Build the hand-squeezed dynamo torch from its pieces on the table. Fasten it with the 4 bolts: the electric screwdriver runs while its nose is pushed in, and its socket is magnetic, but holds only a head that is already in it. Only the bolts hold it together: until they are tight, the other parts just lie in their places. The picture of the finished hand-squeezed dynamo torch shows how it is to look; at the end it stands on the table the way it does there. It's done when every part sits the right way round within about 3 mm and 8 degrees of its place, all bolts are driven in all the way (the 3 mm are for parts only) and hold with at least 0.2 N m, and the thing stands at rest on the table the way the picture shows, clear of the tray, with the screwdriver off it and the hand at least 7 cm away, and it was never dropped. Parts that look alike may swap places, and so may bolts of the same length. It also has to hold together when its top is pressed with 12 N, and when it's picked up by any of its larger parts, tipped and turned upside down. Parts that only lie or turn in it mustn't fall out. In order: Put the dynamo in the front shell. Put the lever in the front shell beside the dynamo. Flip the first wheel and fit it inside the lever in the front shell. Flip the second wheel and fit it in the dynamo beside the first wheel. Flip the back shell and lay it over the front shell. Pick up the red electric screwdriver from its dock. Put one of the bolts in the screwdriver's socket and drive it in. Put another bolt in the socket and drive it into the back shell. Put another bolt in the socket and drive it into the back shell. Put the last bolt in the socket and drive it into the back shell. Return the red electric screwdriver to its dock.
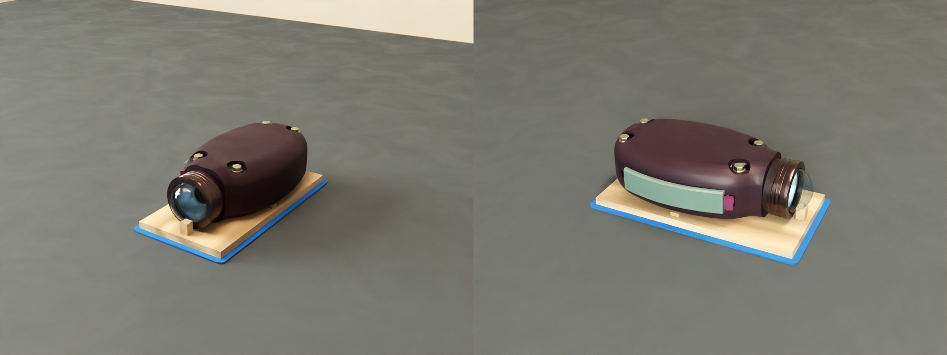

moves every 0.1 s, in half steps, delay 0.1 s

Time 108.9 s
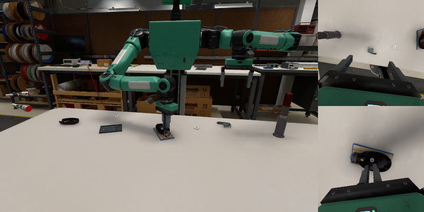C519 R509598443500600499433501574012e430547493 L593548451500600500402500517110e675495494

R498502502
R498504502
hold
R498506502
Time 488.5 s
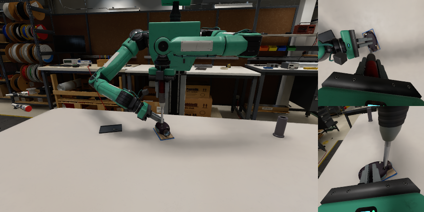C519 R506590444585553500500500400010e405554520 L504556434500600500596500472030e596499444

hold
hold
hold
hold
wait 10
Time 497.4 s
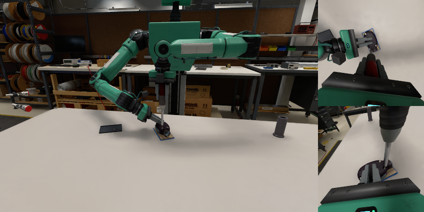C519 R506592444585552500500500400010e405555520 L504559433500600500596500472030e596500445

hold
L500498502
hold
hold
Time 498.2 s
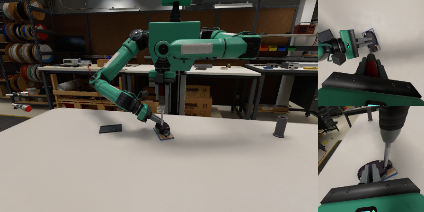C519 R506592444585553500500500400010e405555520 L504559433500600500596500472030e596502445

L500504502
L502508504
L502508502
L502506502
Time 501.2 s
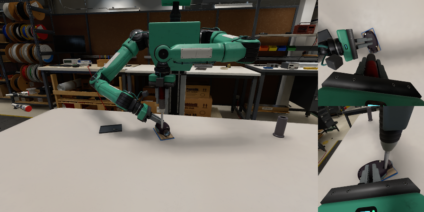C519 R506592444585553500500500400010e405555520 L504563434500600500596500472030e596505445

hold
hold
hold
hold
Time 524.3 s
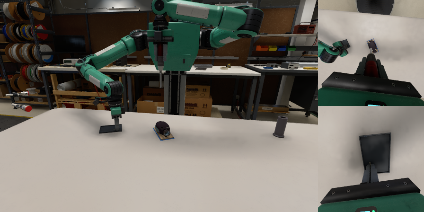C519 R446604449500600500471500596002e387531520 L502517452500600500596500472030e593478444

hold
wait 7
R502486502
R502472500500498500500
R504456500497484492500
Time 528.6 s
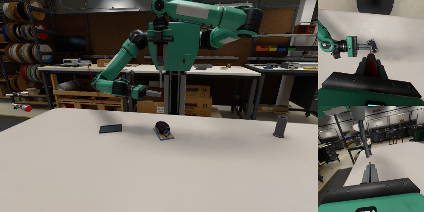C519 R503557452598510482482500402002e400561540 L502517452500600500596500472030e593478444

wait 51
L502498502
L502500504
L500504504
L500508502
L502510500
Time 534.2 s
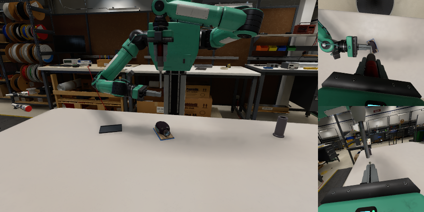C519 R503557452598510482482500402002e400561540 L502518452500600500596500472030e593478444

L504510502
R502496502 L504508502
L504504502
L502502502
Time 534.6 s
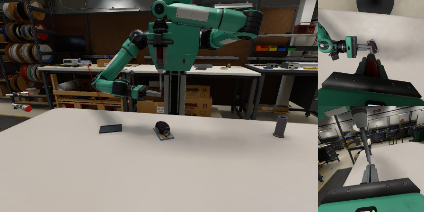C519 R503557452598510482482500402002e400561540 L502520452500600500596500472030e593480444

L502500502
L502500502
L504500502
L502496502
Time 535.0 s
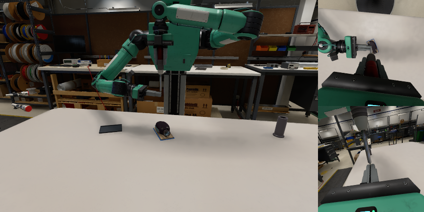C519 R503557452598510482482500402002e400561540 L502521452500600500596500472030e594480444

hold
hold
hold
hold
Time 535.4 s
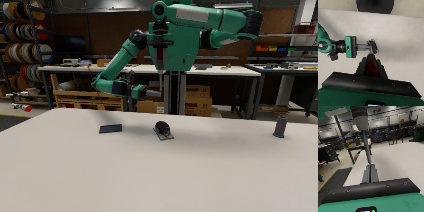C519 R503557452598510482482500402002e400561540 L502521452500600500596500472030e594480444

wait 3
L504498502500502500500
L504498502500516500500
L504498502500532500500
L502500502500538500500
L502500504500540500500
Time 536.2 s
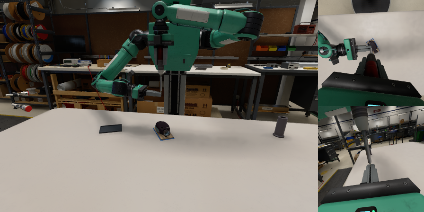C519 R503557452598510482482500402002e400561540 L502521452500600500591500458030e594480444

L502500504500540500500
L502498504500540500500
L502498504500540500500
L502500504500540500500
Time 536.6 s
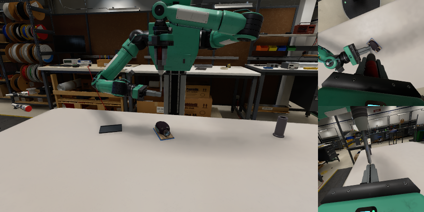C519 R503557452598510482482500402002e400561540 L502521452500600500574500433030e593481444

L502498504500538500500
L500498502500538500500
L500498502500540500500
L500498502502540500500
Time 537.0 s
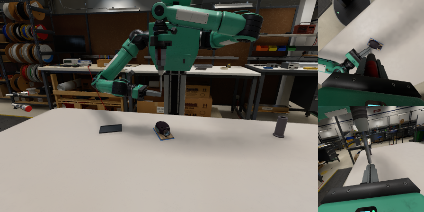C519 R503557452598510482482500402001e400561540 L502522452500600499552499415030e593482444

L502498502500540500500
L502498502500540500500
L504498502500538500500
L504498502500538500500
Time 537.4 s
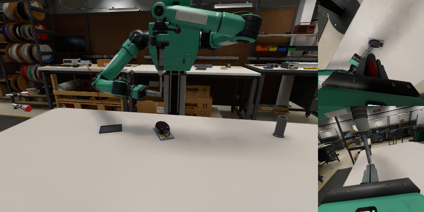C519 R503557452598510482482500402001e400561540 L502522452501600500525500403030e593483444

L504500504500538500500
L502498504500540500500
L502498504500540500500
L502500504500536500500
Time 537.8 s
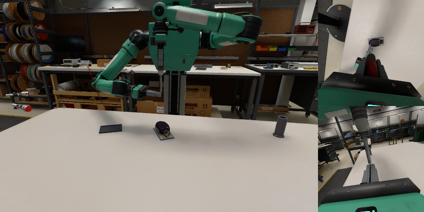C519 R503557452598510482482500402002e400561540 L502522452500600500496500400030e593484444

L502500502500512500500
L502498502500488500500
L502498502500476500500
L502498502500474500500
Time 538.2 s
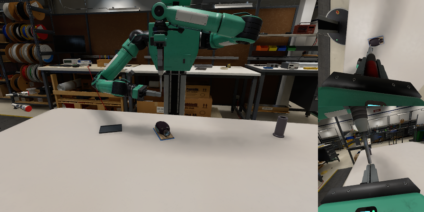C519 R503557452598510482482500402001e400561540 L502522452500600500492500400030e593484444

hold
L502498502500494500500
hold
hold
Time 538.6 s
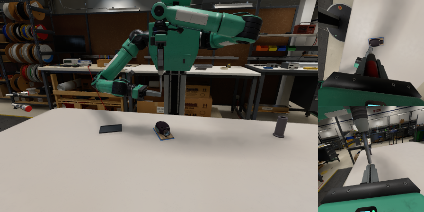C519 R503557452598510482482500402002e400561540 L502522452500600500502500400030e593484444

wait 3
R502498502500500500514
R502498502500500500508
hold
hold
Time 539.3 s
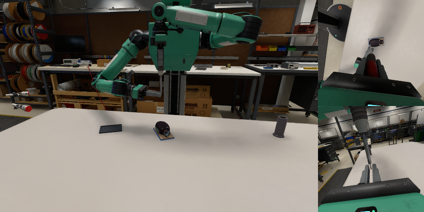C519 R503557452598510482482500402010e400561540 L502522452500600500502500400030e593484444

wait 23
R498498502
R484496505
R466498506500498502500 L504502504
R450510501499494508500 L504514504500504500500e508496499
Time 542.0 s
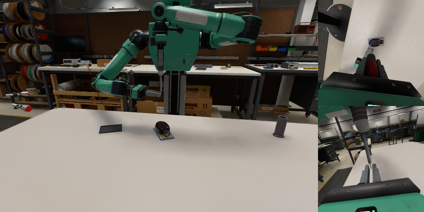C519 R502557452598510482482500402010e399560541 L502522452500600500502500400030e593484444

R453530491499488516500e485478483 L506532504500506500500e512492501
R484556473500480528500 L508550505500510500500
R518578463500474538500 L508566505500512500500
R536576464500474538500 L508570505500516502500
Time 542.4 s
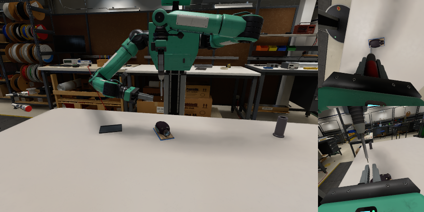C519 R494564450597521491491498400010e397557537 L503530453501600500497500400030e595485444

R539576478500474536500 L509574509500516502500
R535570490500476532500 L505568510500514500500
R528558496500482526500 L502558506500510500500
R522548503499488518500 L502548506
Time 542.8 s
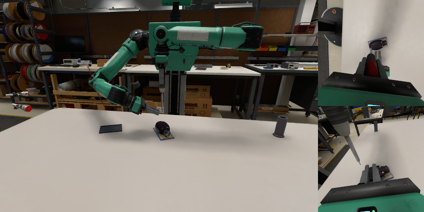C519 R501580444589545509511498401010e405554520 L504545454500600500486500401030e596493444

R520538505501492510500 L506538504
R516528505 L504528504
R512518503500500502500 L502520504
R506506504
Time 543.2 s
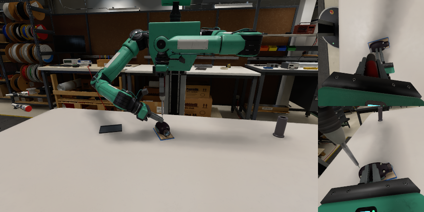C519 R505589444584552515518500402010e409555515 L504554454500600500484500401030e597499444

hold
hold
hold
hold
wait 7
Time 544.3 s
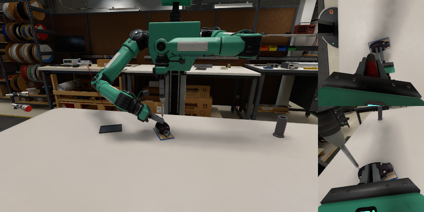C519 R506590444584553515517500401010e410555515 L504556454500600500484500401030e597499444

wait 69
R502500502
R502502502
R502504502
hold
hold
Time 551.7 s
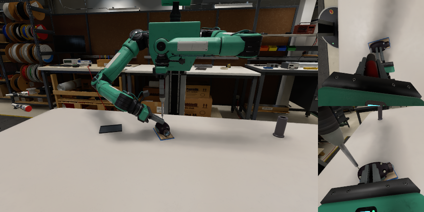C519 R506591444584553515517500401010e410555515 L504556454500600500484500401030e597499444

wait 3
R500502502
L500500502
R502502502 L500504502
R502502502 L502506502
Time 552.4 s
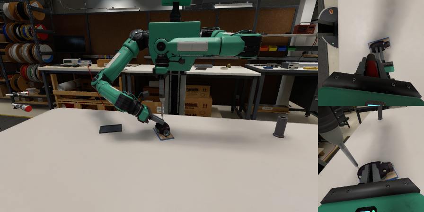C519 R506592444584553515517500401010e410556515 L504556454500600500484500401030e597499444

R500504502 L502506502
L502504502
R500504502
hold
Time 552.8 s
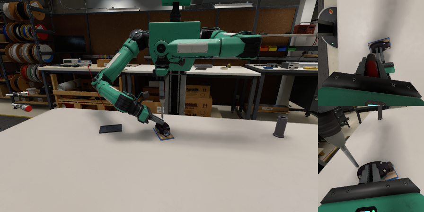C519 R506592444584553514517500401010e410556515 L504558454500600500484500401030e597500445

L500498504
hold
R502506502 L502498502
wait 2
R500504502 L500498502
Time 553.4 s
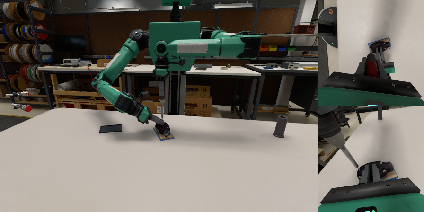C519 R506592444584552515517500401010e411556515 L504558454500600500484500401030e597501445

L498498502
L498498502
L500498502
L502498502
hold
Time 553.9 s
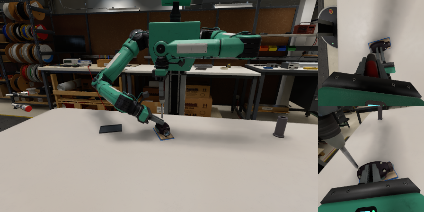C519 R506592444584552515517500401010e411556515 L504558455500600500484500401030e596501445

L502498502
L502498500
L502500500
L502504502
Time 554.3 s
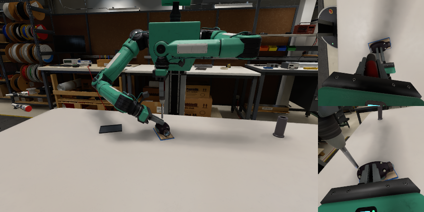C519 R506592444584552515517500401010e411556515 L504559454500600500484500401030e596501445

L502508504498500500500
L502508504
L502504502
L502502500
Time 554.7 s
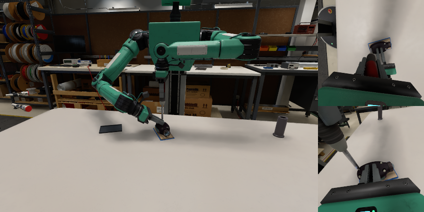C519 R506592444584552515517500401010e411556515 L504561455500600500484500401030e597502445

L502500500
L502500502
L500500502
L500502502
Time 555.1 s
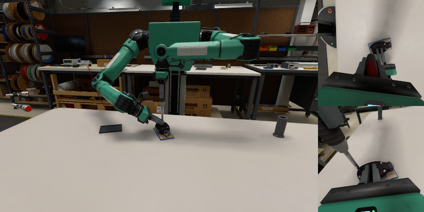C519 R506592444584552515517500401010e411556515 L504562455500600500484500401030e597502445

hold
L502500502
hold
L502498502
hold
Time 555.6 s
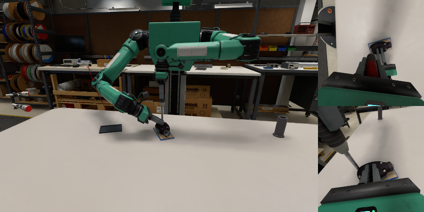C519 R506592444584552515517500401010e411556515 L504562455500600500484500401030e596503445

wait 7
L502502500
L502506500
L502508502
L500508502
R502506502
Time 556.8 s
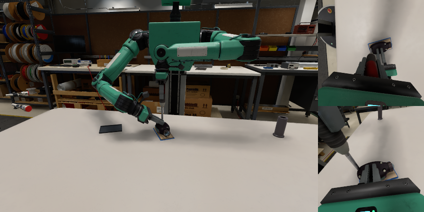C519 R506592444584552514517500401010e411556515 L504562455500600500484500401030e597503445

L502506500
L502508500
hold
R500504502
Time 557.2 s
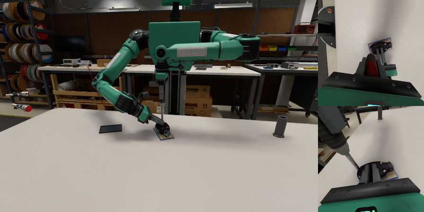C519 R506592444584552514517500401010e411556515 L504563455500600500484500401030e596503445

L502508502
hold
hold
hold
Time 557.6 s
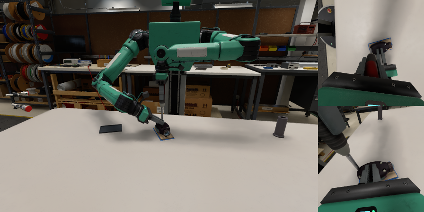C519 R506592444584552515517500401010e411556515 L504563455500600500484500401030e596503445

L502508502
hold
hold
L500508500
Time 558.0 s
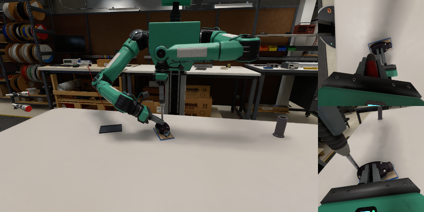C519 R506592444584552514517500401010e411556515 L504563455500600499484499401030e596503445

hold
L502508502
R500506502 L502508502
hold
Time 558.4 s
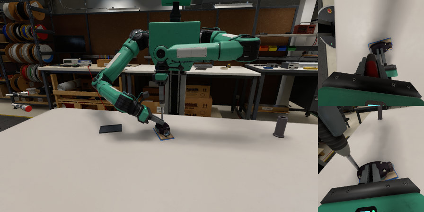C519 R506592444584552514517500401010e411556515 L504564455500600500484500401030e596504445

hold
hold
L502510502
hold
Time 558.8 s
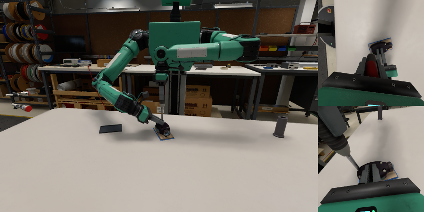C519 R506592444584552514517500401010e411556515 L504564455500600500484500401030e596504445

hold
hold
hold
hold
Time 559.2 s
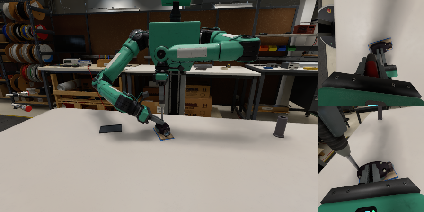C519 R506592444584552514517500401010e411556515 L504564455500600499484499401030e596504445

R502504502
L500508500
hold
L502508502
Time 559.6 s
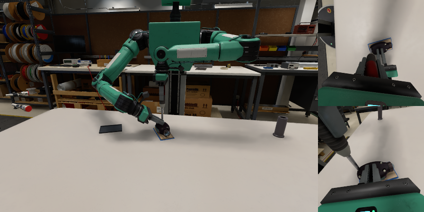C519 R506592444584552514517500401010e411556515 L504564455500600500484500401030e596504445

L502508502
hold
L502510502
R500506502
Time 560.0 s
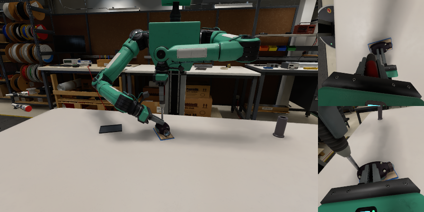C519 R506592444584552514517500401010e411556515 L504564455500600500484500401030e596504445

hold
hold
L500508500
hold
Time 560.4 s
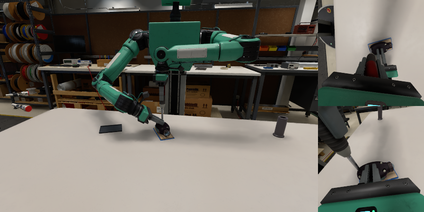C519 R506592444584552514517500401010e411556515 L504565455500600499484499401030e596504445

hold
L502510502
hold
R500504502
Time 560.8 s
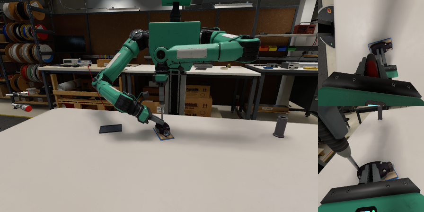C519 R506592444584552514517500401010e411556515 L504565455500600500484500401030e596504445

hold
R500506502
hold
hold
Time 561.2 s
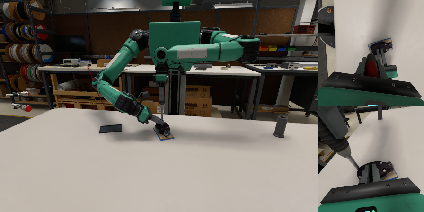C519 R506592444584552514517500401010e411556515 L504565455500600500484500401030e596504445

hold
Le503546508
hold
hold
hold
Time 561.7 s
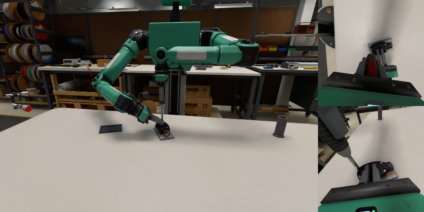C519 R506592444584552514517500401010e411556515 L504565455500600499484499401030e596509446

hold
hold
R502504502
hold
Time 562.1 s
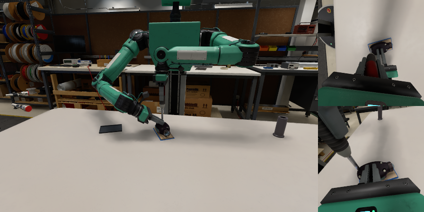C519 R506592444584552514517500401010e411556515 L504565455500600499484499401030e597509446

R502506502
R500506502 L502504500
L502492500
L502474502500502500500
L502452504500504500500
L504424504500506500500
